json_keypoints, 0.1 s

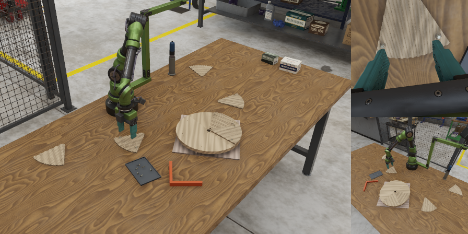R 242 -184 70, 0 1 -100, 100 1 0, 68. Camera 1272 -1065 1079, -53 63 -57, 76 65 2
{"arm": {"points": [241.7, -184.5, 190.1, 198.0, -184.3, 69.9, 286.1, -183.2, 70.2]}}

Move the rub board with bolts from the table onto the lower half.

{"arm": {"points": [241.0, -185.7, 177.2, 197.3, -185.6, 57.1, 285.4, -184.4, 57.4]}}
